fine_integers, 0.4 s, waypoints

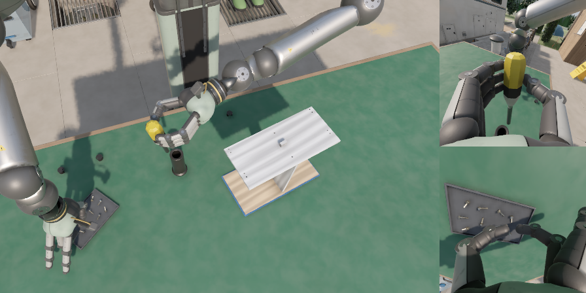R 541 -509 788, 3 -3 -100, 84 -54 4, 9, tips 0 -14 129, 23 102 129, 0 12 131, -23 103 129. L 463 -230 1027, 31 -94 -15, -93 -33 15, 27, tips 0 24 145, 23 -21 147, 0 -21 147, -23 -21 147. Base. Camera 863 -233 1634, -46 18 -87, 33 94 2
54124,-50869,78793,27200,14927,270,899,0,-1443,12895,2303,10247,12909,0,1226,13057,-2303,10277,12907,46261,-22983,102686,16193,-9953,12464,2676,0,2364,14454,2303,-2061,14693,0,-2082,14655,-2303,-2097,14655,0,0,0

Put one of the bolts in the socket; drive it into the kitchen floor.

54080,-50869,78660,27178,14891,302,896,0,-1453,12840,2303,10234,12943,0,1217,13083,-2303,10289,12900,46216,-23059,102465,16066,-10156,12233,1192,0,-35,13471,2303,-676,14277,0,-696,14167,-2303,-710,14167,-2,-1,-2
